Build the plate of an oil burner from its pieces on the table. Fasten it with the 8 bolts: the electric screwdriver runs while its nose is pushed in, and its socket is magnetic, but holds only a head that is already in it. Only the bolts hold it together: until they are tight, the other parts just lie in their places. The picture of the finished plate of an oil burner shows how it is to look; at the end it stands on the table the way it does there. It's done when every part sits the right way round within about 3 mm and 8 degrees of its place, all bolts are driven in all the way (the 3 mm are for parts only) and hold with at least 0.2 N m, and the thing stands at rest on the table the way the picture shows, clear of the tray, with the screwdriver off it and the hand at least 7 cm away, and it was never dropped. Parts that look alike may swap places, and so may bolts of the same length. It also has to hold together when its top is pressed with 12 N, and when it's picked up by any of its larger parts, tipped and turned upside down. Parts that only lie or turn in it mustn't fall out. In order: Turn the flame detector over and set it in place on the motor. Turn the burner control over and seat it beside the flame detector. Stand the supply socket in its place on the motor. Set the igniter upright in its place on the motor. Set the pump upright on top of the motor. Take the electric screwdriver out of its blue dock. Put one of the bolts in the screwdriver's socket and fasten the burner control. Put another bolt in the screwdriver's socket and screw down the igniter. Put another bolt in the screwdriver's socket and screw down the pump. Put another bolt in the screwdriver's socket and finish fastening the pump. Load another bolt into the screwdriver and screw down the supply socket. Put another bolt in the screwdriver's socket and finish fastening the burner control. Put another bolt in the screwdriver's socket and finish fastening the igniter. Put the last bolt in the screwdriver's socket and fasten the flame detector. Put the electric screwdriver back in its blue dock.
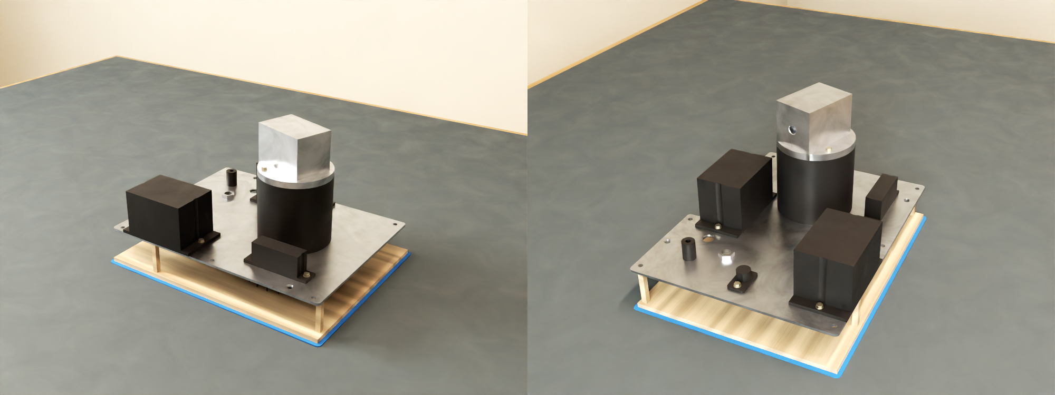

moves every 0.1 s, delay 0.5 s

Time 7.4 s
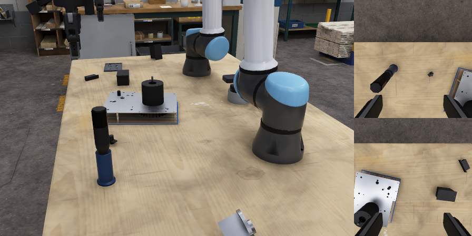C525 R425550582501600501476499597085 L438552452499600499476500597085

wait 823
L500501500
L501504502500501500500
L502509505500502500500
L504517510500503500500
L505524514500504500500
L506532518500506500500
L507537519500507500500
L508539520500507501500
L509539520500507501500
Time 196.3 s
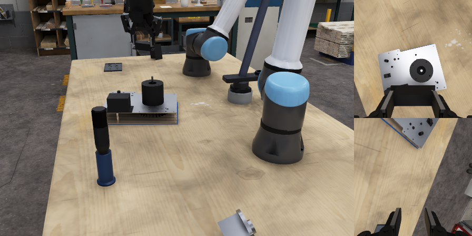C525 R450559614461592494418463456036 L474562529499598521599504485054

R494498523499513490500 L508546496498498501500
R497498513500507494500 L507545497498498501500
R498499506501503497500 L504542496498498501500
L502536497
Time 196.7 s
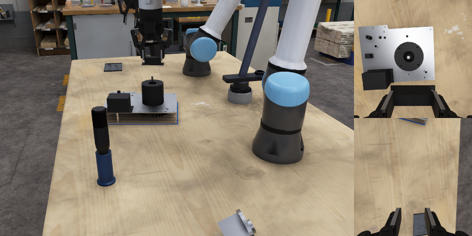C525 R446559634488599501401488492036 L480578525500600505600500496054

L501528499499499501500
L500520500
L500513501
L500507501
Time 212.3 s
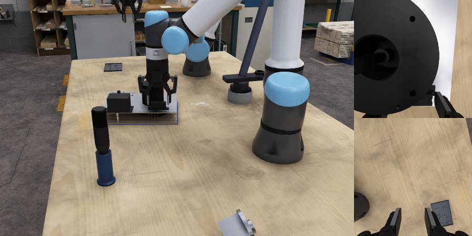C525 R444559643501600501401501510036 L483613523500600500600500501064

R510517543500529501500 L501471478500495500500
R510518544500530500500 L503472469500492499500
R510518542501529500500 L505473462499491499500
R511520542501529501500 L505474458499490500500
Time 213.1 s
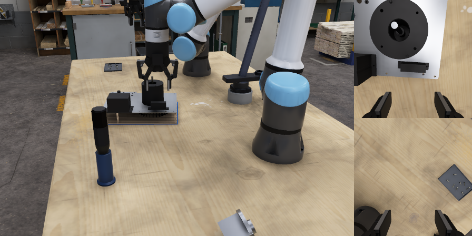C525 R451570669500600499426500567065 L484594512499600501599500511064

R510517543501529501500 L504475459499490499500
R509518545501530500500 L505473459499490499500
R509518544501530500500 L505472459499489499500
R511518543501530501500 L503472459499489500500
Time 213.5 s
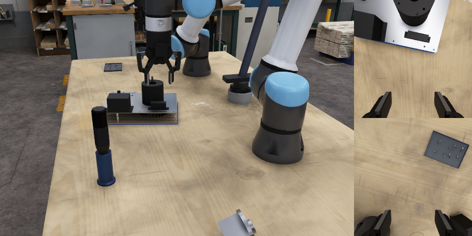C525 R455577685499600500456500590065 L487584495499600500597501523064

R512518543501529501500 L503475460499490500500
R513519543501529501500 L505478462499491499500
R513518542501529501500 L505482469499493499500
R512517541501528501500 L504487478499495499500
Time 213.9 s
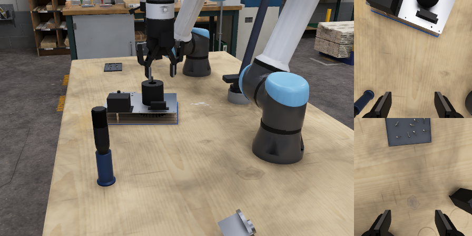C525 R460585704498600501500499600065 L489573477499600500592501538064

R509516536501525500500 L502493487499497499500
R507516530501520500500
R505513521501513500500
R502511512501507500500
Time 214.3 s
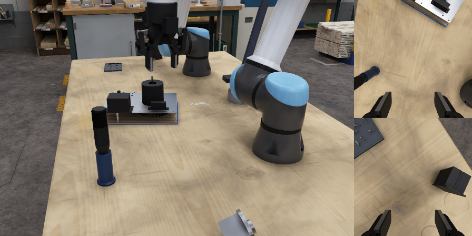C525 R466594725497600502549500587065 L491561458498600500585501553064

R499506505
R499503502
R499501500501500500500
hold
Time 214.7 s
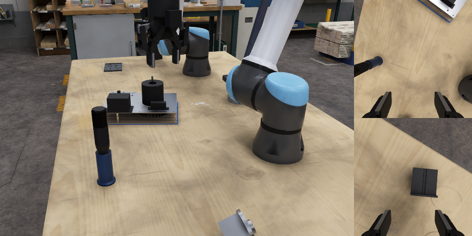C525 R470601739497600503575500566065 L492558454499600499583501556064

hold
hold
hold
hold
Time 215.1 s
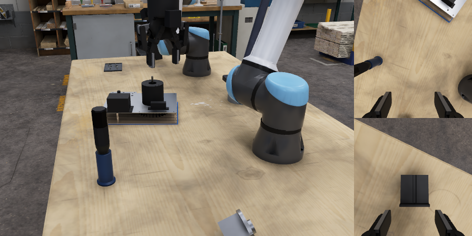C525 R470604741498600504578500563065 L492558454499600499583501556064

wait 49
R500501500
R501503501
R501508502500500501500
R500513502
R500518502
R500519503
R500518502
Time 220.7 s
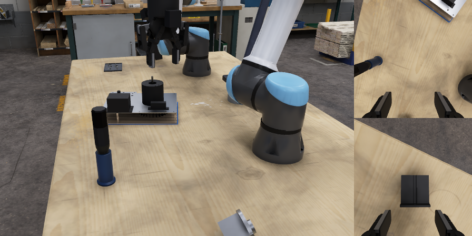C525 R470604741498600504578499563065 L492558454499600499583501556064

R500515501
R499511500
R499507500
R500504500
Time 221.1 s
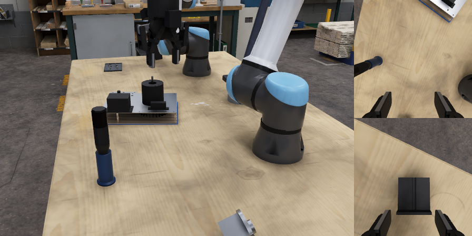C525 R470610742497600504578500563065 L492558454499600499583501556064

hold
hold
hold
hold
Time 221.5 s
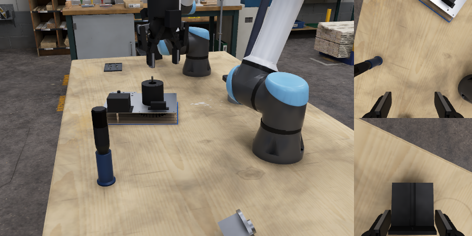C525 R469616743497600504578500563065 L492558454499600499583501556064

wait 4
R500500500501500500460
R500500500501500500460
R500500500500500500460
R500500500500500500460
R500500500500500501490
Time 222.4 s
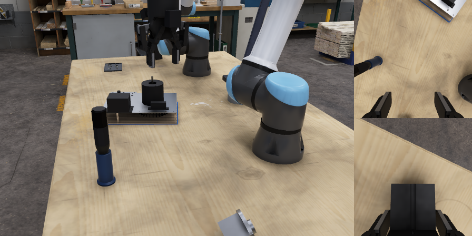C525 R469617743497600504578500563065 L492558454499600499583501556064

R500500500500500501490
R500500500500500500490
hold
hold
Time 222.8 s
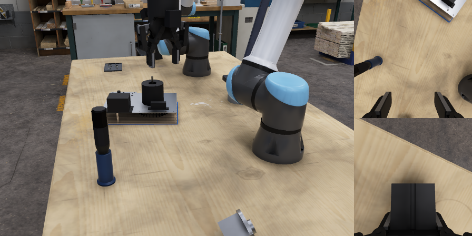C525 R470617743497600505578499563048 L492558454499600499583501556064

hold
hold
hold
hold
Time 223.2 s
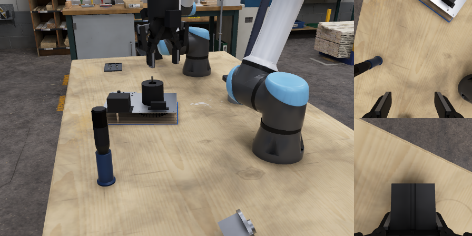C525 R470617743497600505578499563048 L492558454499600499583501556064

hold
hold
hold
hold
hold
hold
hold
hold
hold
hold
hold
hold
hold
hold
hold
hold
hold
hold
hold
hold
hold
hold
hold
hold
hold
hold
hold
hold
hold
hold
hold
hold
hold
hold
L500500499
L499500499
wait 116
R499499500 L500500501501499500500
R500496501 L498501503502496500500
R499491500 L496501508503492500522
R497486497500498500500 L493501514505486501500
R493483491502495500500 L490501519507480501500
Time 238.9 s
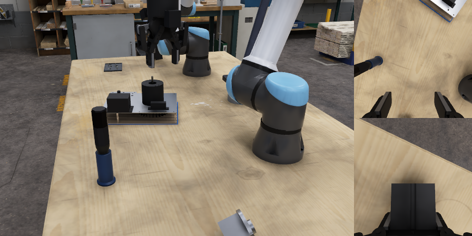C525 R470617743497600505578499563048 L492558453499600499583501556064

R488482484504491501500 L488500522509476500500
R482484476505487502500 L487500525510474499500
R476488469506484502500 L487499525511473497500
R474491465507482502500 L486500525511473496500
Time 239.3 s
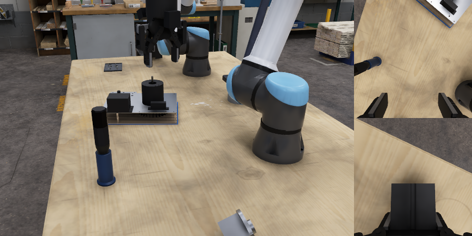C525 R469613742496600505577500564048 L490558457498600504575499566085

R476490464507481503500 L486500526511473496500
R478490461507481504500 L486500527512473495500
R478491459507482504500 L487500527512474493500
R478492458506482504500 L488500526512474491500
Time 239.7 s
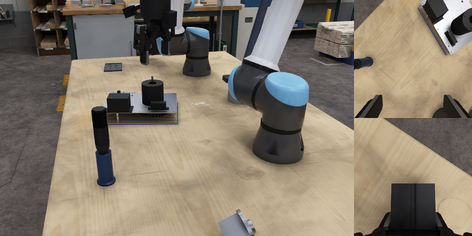C525 R463607734494599511567496574048 L485559466496599515549489587085

R480491458505482504500 L488500526512474491500
R482489459505482505500 L487500526512474490500
R482487456505483505500 L486500526512474488500
R482488455505483505500 L486499526511475487500
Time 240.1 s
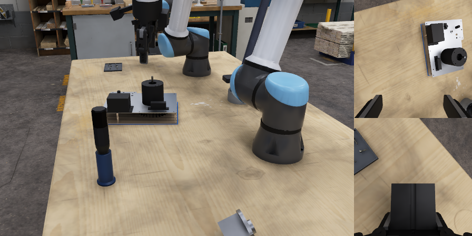C525 R451603716484597520541488590048 L479559479495595531504469595085

R484490455505483505500 L487499525511476486500
R486492456504484505500 L487499524512476486500
R486490454504484506500 L487499524512476484500
R487490453503484506500 L487500525511477483500
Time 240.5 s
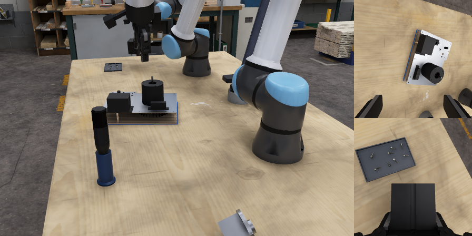C525 R443599697473594523517481597048 L473559491495589545462457582085

R489490453503485506500 L487501526511478482500
R492490453503485506500 L487501526511478481500
R494489453503484506500 L487499525511478480500
R496488454502485506500 L487499524511479479500
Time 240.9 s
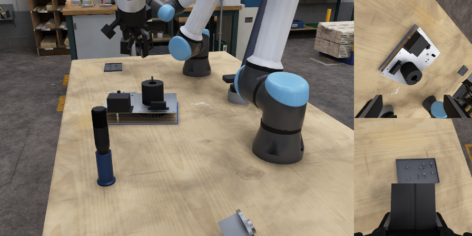C525 R436594677460589522494474596048 L467558502496582557427459554085

R496488454502485506500 L486499524511480478500
R497488453502485506500 L485499524511481477500
R498490455501485506500 L485499525510482476500
R500490455501485506500 L485499526510482475500
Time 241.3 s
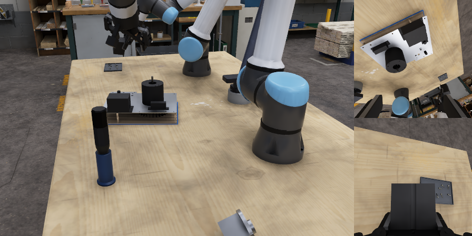C525 R433590656449584516475467591048 L462559513498573569405478520085

R502490454501485506500 L485498526510482475500
R504489453501485507500 L486499525509484475500
R504488452500485507500 L488502525508486476500
R505489453500486507500 L490504523507488480500
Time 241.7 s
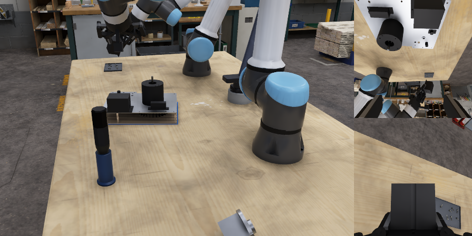C525 R432585636439579507458461582048 L456558524500562578401512491085

R507489453500485507500 L493505521506491484500
R509489454499485507500 L496505517504495491500
R509490455499486506500 L498504512502497496500
R510490455499486506500 L500503507
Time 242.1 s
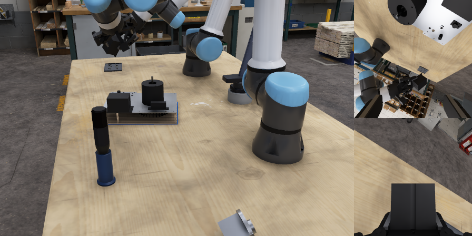C525 R433580616432573494446454570048 L450558535502551586418550473085

R512491455498485507500
R515491455498485507500
R516490456498485507500
R517489458498486506500
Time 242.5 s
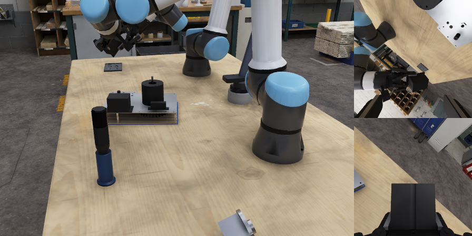C525 R437576595428566479437448557048 L448560543502546589430564469085

R516489463497487506500
R513490469498489505500
R508494480498492503500
R504497490499495502500
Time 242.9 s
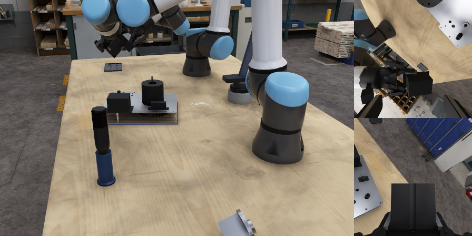C525 R444572575428558462431443543048 L448561543502545589430564469085

R501499496499498501500
hold
hold
hold
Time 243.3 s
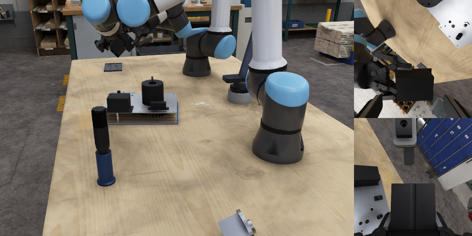C525 R449568562431552450429439534048 L448561543502545589430564469085

hold
hold
hold
hold
hold
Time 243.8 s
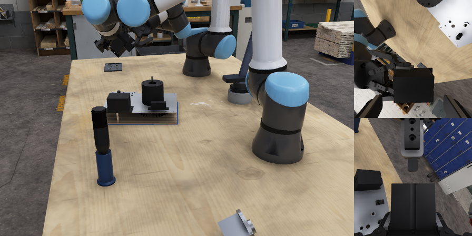C525 R450568561432552448428438533048 L448561543502545589430564469085

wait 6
L500500501
L500501503
L500503507
L500506512501501499500
L500508516
L499509517
L500508516
L501507513
L501506511
